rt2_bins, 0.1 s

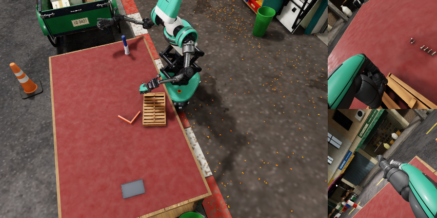R 608 -352 286, 64 76 4, 76 -64 3, 0, tips 64 96 80, 23 80 105, 5 84 111, -13 78 105, -32 68 91. L 599 353 63, 0 -1 -100, -51 86 -1, 0, tips 21 -44 81, 17 -48 125, 6 -44 74, -10 -40 66, -22 -38 60. Base. Camera 1102 1458 1579, -29 -48 -83, -84 54 -2

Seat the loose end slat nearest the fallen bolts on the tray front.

0 128 128 128 128 128 128 255 128 128 128 128 128 128 128 128 128 128 128 128 128 128 128 128 128 128 128 128 128 255 128 128 128 128 128 128 128 128 128 128 128 128 128 128 128 128 128 128
